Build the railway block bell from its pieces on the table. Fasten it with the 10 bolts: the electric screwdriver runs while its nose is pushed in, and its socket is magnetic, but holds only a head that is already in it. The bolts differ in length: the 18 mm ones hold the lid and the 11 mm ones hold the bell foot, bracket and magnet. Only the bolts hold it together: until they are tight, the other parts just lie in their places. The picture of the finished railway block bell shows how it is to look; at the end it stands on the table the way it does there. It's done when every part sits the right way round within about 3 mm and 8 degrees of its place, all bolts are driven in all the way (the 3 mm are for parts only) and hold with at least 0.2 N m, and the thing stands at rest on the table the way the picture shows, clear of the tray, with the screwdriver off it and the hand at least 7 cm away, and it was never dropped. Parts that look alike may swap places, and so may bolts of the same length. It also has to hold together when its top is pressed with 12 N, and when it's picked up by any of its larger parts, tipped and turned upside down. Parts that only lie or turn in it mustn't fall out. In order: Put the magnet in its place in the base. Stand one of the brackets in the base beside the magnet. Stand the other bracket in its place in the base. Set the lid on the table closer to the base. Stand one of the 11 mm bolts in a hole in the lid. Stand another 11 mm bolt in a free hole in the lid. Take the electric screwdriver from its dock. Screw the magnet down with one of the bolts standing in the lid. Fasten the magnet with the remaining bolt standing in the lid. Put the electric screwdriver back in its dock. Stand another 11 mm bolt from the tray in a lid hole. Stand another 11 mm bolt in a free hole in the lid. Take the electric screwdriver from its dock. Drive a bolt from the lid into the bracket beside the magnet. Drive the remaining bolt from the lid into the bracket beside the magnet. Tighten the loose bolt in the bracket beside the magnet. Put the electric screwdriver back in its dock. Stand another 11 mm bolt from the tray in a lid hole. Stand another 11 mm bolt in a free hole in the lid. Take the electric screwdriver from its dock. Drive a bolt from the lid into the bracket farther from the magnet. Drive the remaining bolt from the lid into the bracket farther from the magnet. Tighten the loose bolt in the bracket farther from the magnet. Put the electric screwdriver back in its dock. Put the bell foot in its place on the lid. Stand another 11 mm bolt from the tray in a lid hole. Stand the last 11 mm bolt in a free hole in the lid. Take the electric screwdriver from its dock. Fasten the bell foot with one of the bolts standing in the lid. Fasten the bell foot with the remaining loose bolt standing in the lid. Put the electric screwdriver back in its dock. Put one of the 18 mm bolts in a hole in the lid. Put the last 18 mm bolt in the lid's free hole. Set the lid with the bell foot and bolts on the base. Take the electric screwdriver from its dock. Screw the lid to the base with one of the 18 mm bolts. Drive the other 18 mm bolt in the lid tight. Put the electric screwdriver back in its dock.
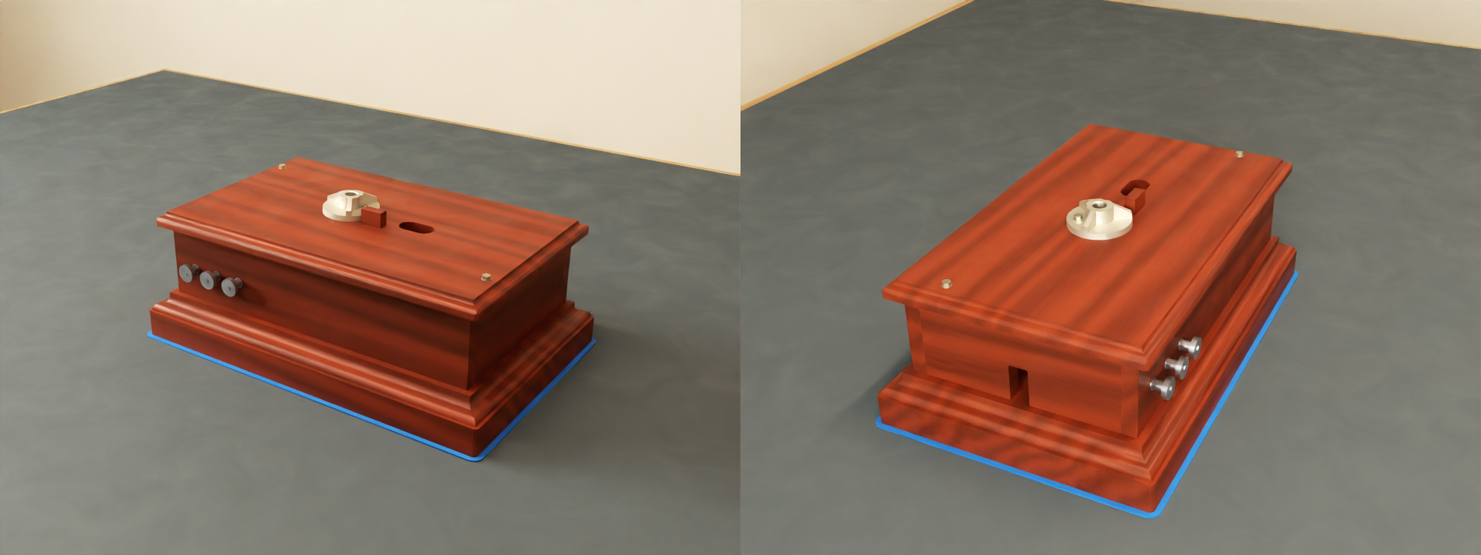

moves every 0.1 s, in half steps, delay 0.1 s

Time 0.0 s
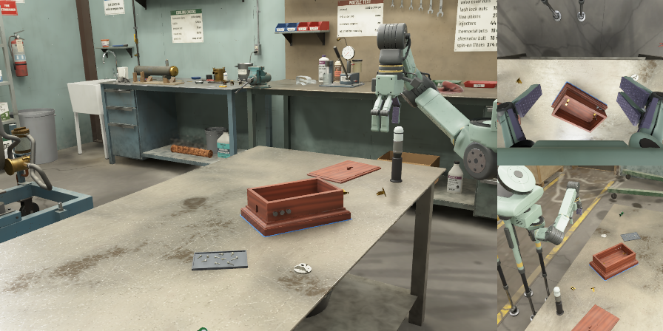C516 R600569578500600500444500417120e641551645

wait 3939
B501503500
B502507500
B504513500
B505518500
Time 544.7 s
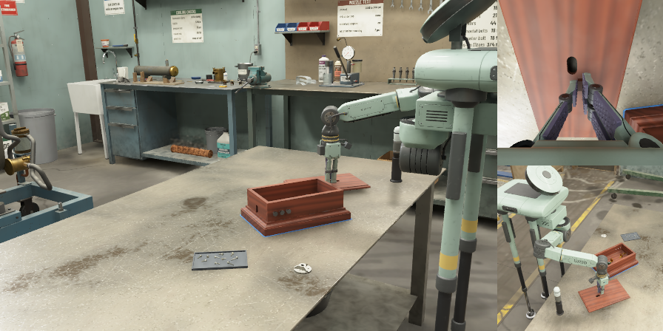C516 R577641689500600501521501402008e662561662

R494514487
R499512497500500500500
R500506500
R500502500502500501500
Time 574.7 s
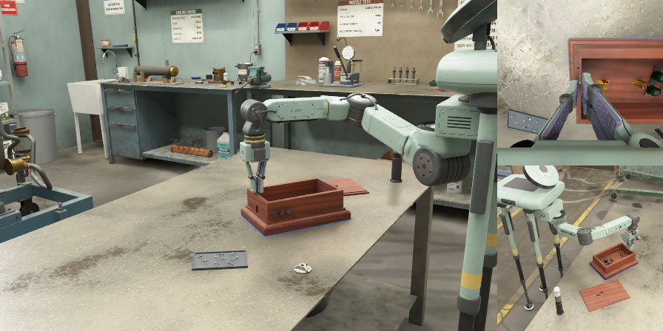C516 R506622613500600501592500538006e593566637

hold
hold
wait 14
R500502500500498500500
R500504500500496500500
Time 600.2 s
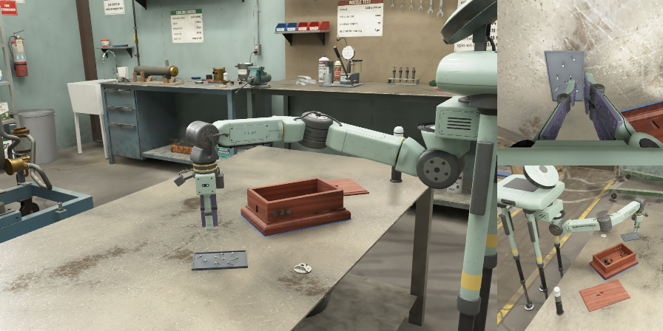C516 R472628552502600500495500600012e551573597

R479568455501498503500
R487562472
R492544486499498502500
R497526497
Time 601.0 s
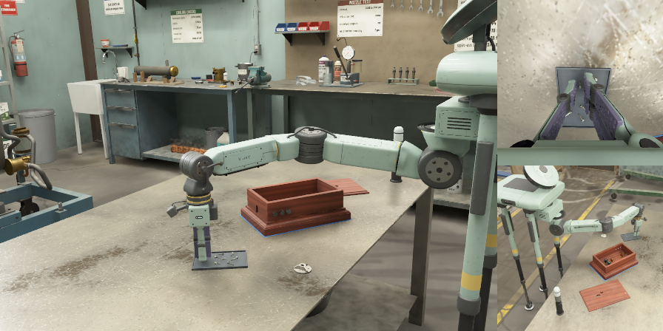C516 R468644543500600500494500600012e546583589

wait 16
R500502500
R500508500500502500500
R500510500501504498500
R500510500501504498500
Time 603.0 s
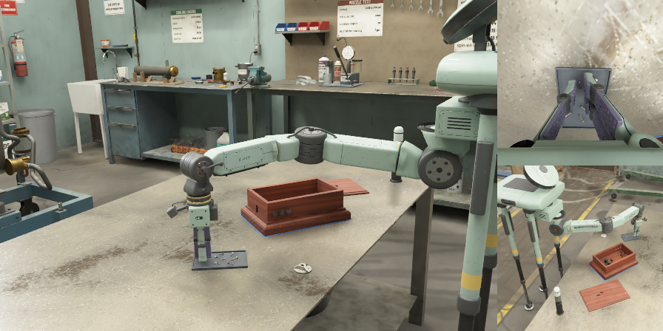C516 R468645543500600500494500600012e546583589

R500508500
hold
hold
R500502500500500500494
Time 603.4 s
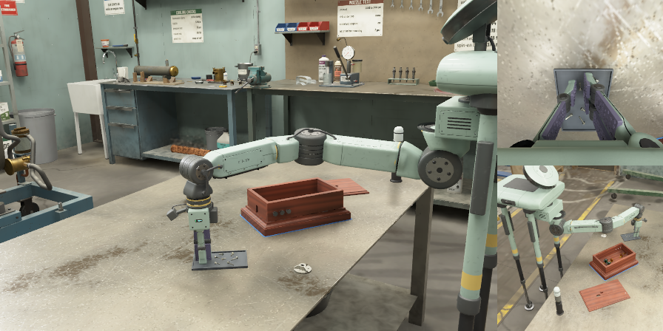C516 R468647543501600500496500600012e546584588

R500502500500500500494
R500502500500500500494
R500500500500500500493
hold
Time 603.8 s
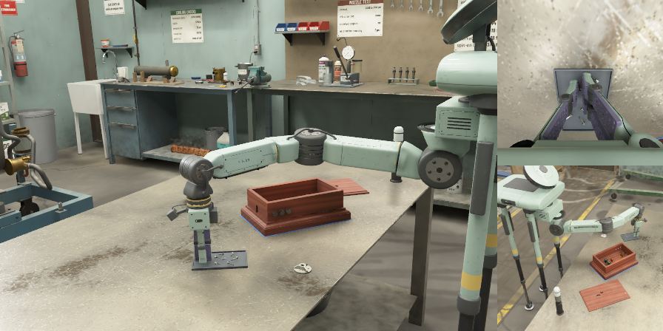C516 R468647543501600500496500600007e546584588

hold
hold
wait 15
R500498500
R501494503
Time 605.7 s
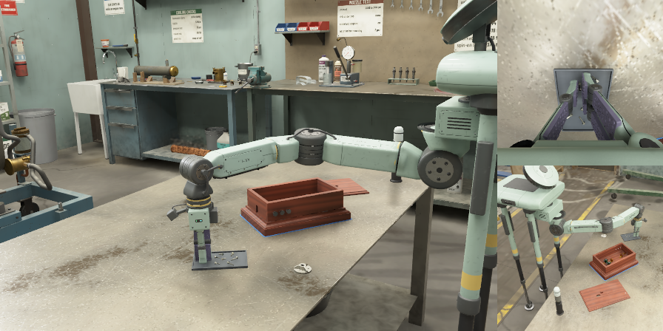C516 R468647543501600500496500600006e546584588

R503486508
R507480516500498500500
R514472531500496500500
R522464547500494500500
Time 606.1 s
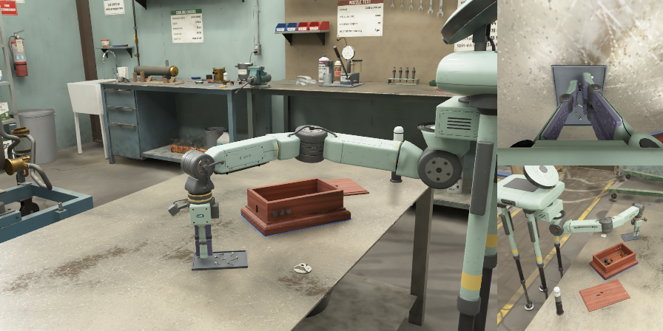C516 R470643545501600500495500600006e547582590

R530458567499492497500
R535456580499492497500
R538460590501492498500
R542460598500492500500
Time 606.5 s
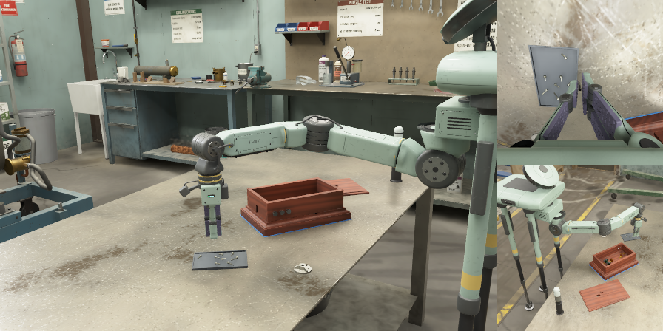C516 R476634561501600500490500599006e553577603

R541466593499492497500
R540468595501492498500
R538470590501492498500e550492554
R539472592501492498500
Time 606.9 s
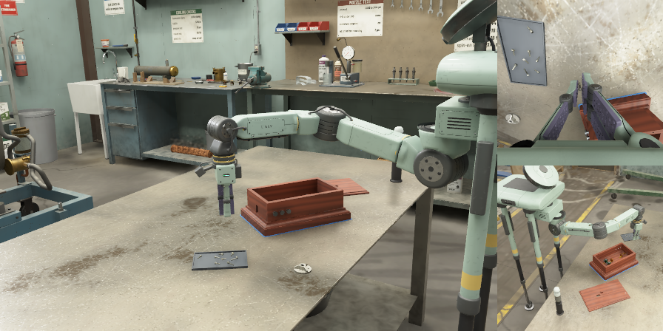C516 R485627581501600501483500599006e565573618

R539474592500492500500
R540474597500494500500
R540476595501494498500
R542478598501492498500
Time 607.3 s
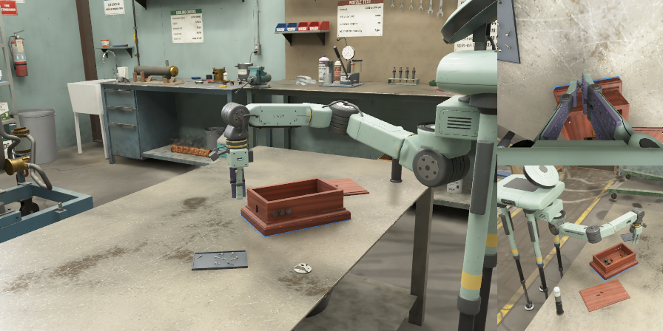C516 R494621602500600500478500598006e577571629

R540482595500490500500
R540490595500490500500
R534502578501492498500
R525510557501494498500
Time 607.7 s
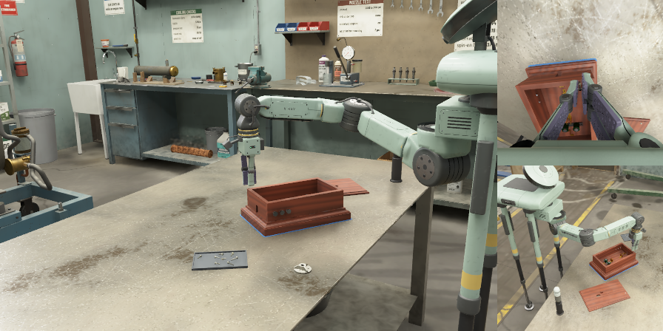C516 R503618624501600500471500596006e591570637

R515516534500496500500
R508518518
R503514508502498501500
R501508503
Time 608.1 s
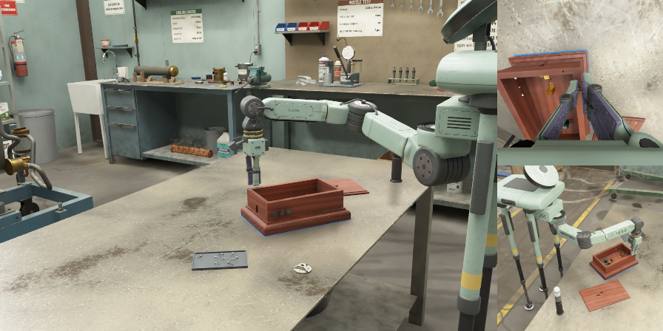C516 R505621629501600500469500595006e594572639

R500504500
hold
hold
hold
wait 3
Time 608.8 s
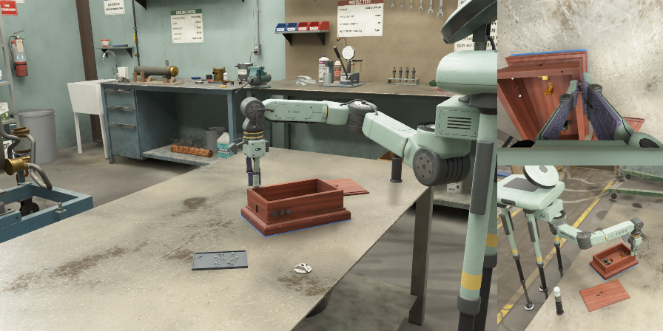C516 R505622629501600501468500595006e594572639

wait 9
R500502500
R501504498
R501506498501500503500
R500504500501500503515
R500502500500500500508
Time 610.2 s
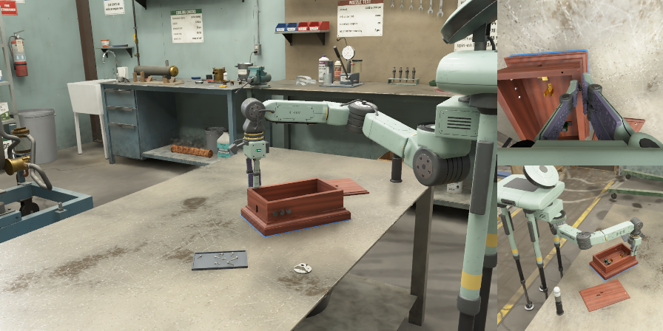C516 R506623628500600501468499595006e595572640

R500500500500500500500
hold
R500500500499498502500
R500498500497494503500
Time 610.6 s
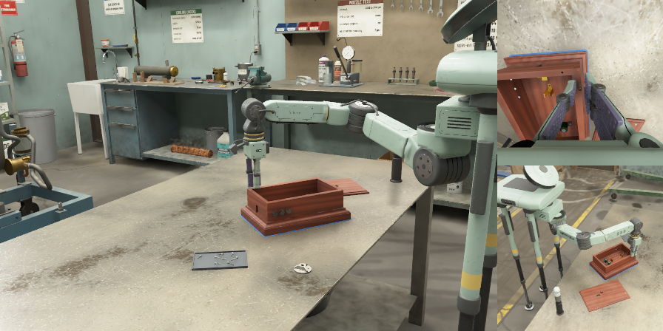C516 R505623628499600501468499595014e595573640

R502498501494490510500
R504498501489490522500
R506496502485492533500
R506498502482496542500
